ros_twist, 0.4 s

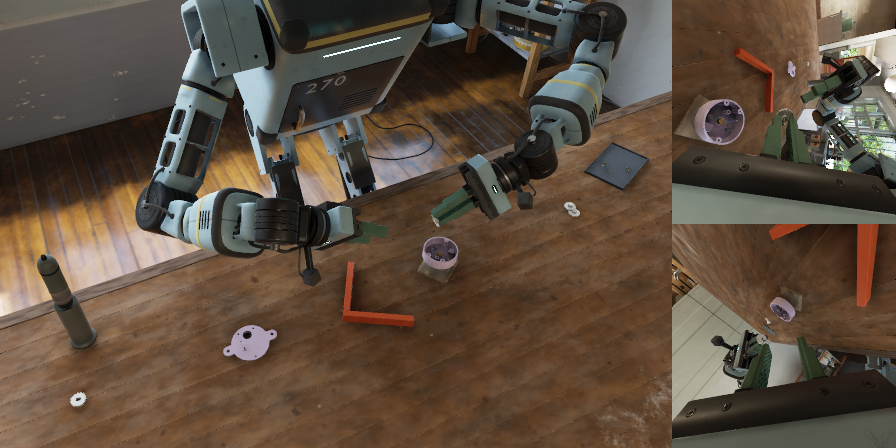R 478 -135 910, 2 85 -52, -56 -42 -71, 36. L 488 6 908, -6 -90 -43, -42 -37 83, 9. Base. Camera 1136 -537 1727, -62 31 -72, 44 90 1

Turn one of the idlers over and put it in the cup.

right_twist: {linear: {x: -0.019, y: -0.066, z: -0.017}, angular: {x: -0.68, y: 0.01, z: 0.00}}
right_gripper: {position: 0.036}
left_twist: {linear: {x: -0.002, y: -0.003, z: -0.027}, angular: {x: 0.55, y: -0.30, z: -0.19}}
left_gripper: {position: 0.000}
cmd_vel: {linear: {x: 0.000, y: 0.000}, angular: {z: 0.000}}
